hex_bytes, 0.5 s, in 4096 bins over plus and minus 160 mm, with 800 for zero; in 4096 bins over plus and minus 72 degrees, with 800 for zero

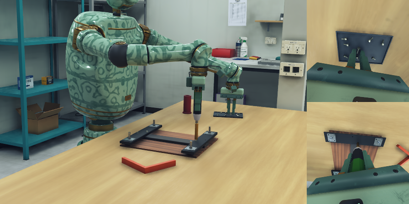R 173 340 1606, 0 100 0, -10 0 -99, 30. L 406 482 2170, 0 100 0, -95 0 32, 13. Base. Camera 502, 0 20 98, 100 -2 0

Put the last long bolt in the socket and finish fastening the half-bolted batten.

800800800800800800FED7FF7FA838800800800E26800800800
